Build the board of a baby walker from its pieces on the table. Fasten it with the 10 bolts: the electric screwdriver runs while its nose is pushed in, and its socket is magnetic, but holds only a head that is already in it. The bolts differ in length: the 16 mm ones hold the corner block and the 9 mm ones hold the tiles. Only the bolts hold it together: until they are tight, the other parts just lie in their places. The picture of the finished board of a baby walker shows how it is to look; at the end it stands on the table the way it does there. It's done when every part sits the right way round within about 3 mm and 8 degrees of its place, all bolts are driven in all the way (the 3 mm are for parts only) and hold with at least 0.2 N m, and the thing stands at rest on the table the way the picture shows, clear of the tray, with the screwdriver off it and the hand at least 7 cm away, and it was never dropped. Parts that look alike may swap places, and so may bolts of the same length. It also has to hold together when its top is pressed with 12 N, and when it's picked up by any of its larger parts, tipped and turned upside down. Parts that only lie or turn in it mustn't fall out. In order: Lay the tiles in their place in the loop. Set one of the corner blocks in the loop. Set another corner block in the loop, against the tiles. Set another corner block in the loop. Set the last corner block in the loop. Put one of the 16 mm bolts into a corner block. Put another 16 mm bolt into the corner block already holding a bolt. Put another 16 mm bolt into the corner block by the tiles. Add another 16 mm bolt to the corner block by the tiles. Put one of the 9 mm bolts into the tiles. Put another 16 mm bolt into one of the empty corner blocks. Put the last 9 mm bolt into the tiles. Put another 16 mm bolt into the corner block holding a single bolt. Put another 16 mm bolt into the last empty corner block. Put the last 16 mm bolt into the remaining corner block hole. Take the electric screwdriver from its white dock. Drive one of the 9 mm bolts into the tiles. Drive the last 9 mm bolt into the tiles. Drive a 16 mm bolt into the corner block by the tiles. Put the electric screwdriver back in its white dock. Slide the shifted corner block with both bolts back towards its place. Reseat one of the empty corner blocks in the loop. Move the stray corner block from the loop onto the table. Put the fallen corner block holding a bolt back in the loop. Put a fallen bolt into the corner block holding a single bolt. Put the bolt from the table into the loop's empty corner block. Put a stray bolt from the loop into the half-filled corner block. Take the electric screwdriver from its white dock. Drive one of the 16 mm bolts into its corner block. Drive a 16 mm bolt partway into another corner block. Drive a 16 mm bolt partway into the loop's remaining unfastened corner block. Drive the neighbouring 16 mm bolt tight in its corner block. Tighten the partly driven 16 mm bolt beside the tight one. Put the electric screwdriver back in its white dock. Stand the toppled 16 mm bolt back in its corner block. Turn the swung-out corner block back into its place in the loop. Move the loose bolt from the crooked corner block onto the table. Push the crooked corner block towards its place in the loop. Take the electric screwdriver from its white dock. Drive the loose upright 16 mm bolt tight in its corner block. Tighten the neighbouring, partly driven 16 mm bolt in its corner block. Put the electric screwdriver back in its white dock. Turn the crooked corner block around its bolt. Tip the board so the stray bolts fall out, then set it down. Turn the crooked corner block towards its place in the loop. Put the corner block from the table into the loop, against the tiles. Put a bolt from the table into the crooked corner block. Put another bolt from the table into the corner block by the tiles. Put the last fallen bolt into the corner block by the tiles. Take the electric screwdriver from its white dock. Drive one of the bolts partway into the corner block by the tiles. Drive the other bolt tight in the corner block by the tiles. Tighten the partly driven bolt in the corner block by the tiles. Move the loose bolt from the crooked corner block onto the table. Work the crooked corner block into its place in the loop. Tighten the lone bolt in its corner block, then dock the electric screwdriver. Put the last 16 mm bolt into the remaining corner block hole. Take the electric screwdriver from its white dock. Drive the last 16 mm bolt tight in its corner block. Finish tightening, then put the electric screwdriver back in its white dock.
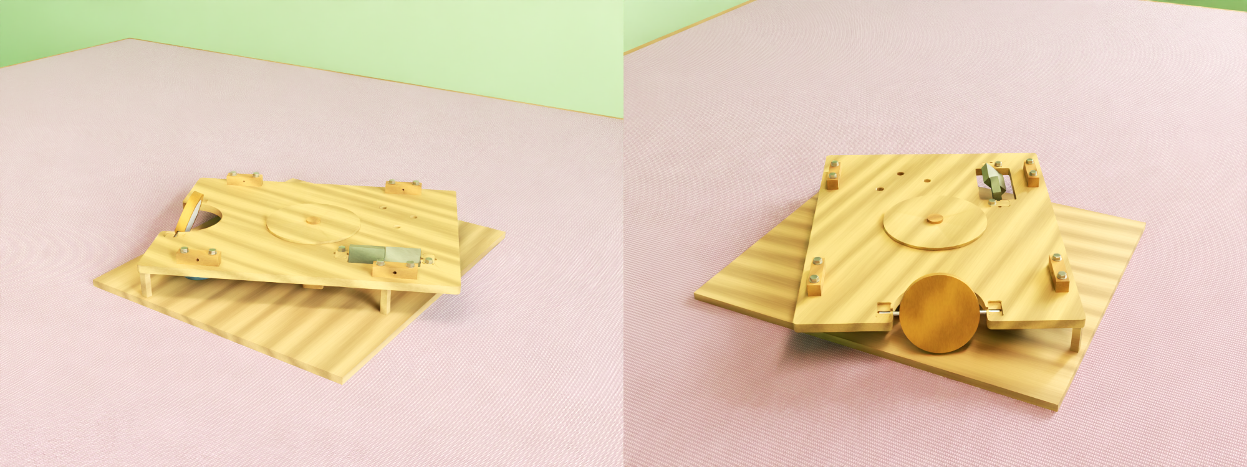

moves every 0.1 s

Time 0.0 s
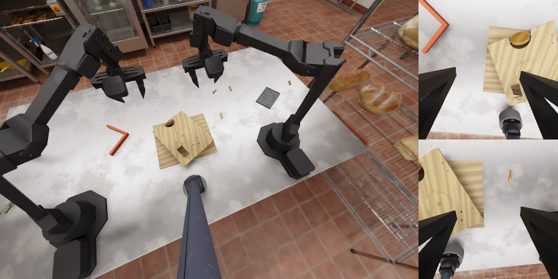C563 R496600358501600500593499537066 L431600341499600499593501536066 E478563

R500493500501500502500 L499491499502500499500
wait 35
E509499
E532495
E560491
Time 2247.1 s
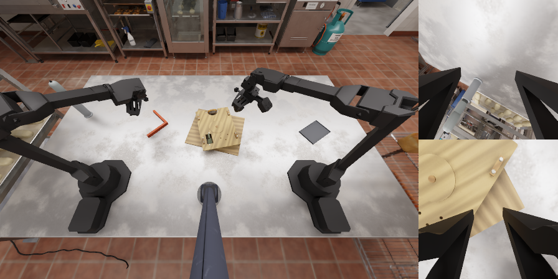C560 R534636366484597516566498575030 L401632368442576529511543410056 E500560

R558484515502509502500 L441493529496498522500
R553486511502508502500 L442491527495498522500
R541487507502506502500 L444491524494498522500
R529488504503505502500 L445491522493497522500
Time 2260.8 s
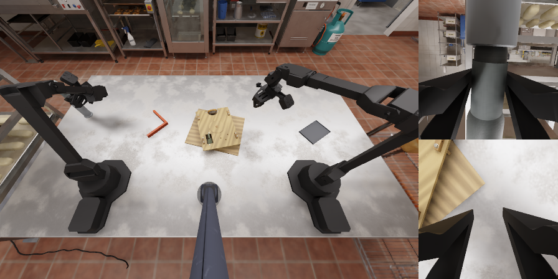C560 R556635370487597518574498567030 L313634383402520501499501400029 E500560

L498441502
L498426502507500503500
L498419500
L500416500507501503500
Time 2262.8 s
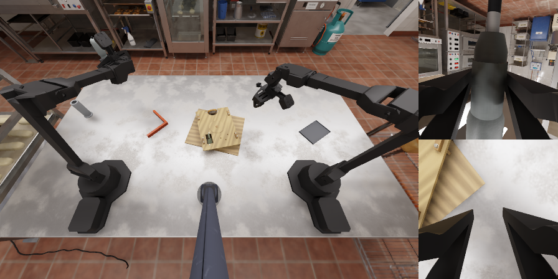C560 R556635370487597518574498567030 L373604418422520560440503420029 E500560

L566489517504517500500
L566488514504517500500
L567488512504517500500
L568487509504517500500
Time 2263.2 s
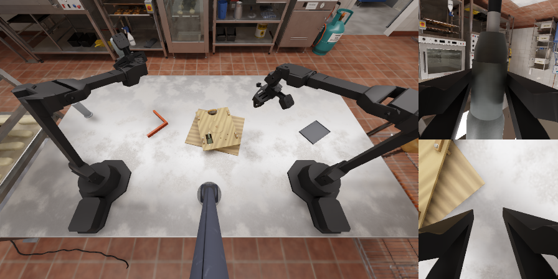C560 R556635370487597518574498567030 L393606422434521572427504432029 E500560

L568486506504517500500
L568485503504517500500
L568484500504517500500
L568484498504517500500
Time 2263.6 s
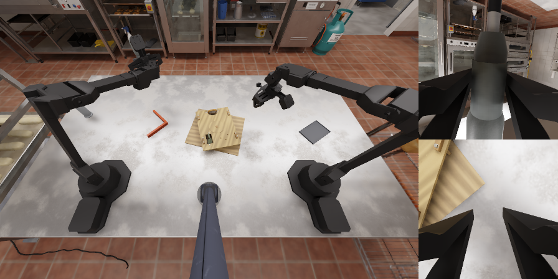C560 R556635370487597518574498567030 L414606422448520583416504446029 E500560

L567485495504517500500
L567486493504516500500
L567486490504516499500
L567486488504516499500
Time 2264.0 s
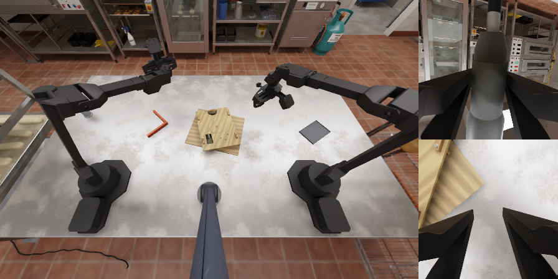C560 R556635370487597518574498567030 L435606420463520591408504462029 E500560

L567486485504516499500
L566486482504516499500
L565485479504516499500
L564485477504516499500
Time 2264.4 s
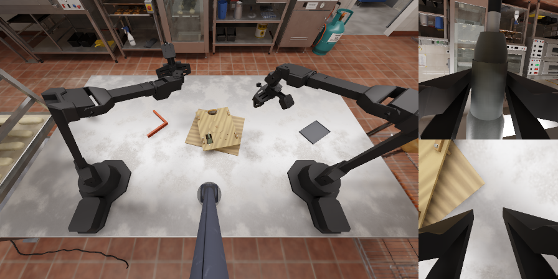C560 R556635370487597518574498567030 L456607414479520596403505478029 E500560

L563485475504516499500
L562485473503516499500
L562484471503516498500
L561485469503516498500
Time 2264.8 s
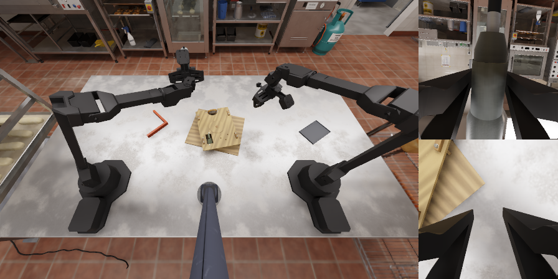C560 R556635370487597518574498567030 L475608405495520598400504494029 E500560

L560486468503516498500
L558486465503515498500
L555485463504515498500
L553484460504515497500
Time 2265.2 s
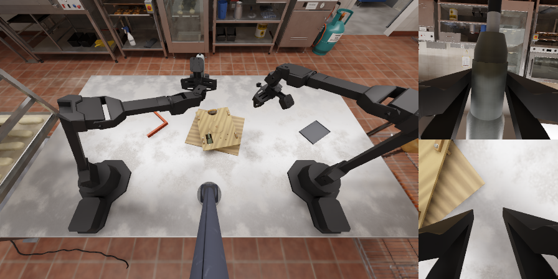C560 R556635370487597518574498567030 L492609394511520597401504510029 E500560

L553485458504515497500
L552485456503515497500
L551485454503515497500
L549484452503515497500
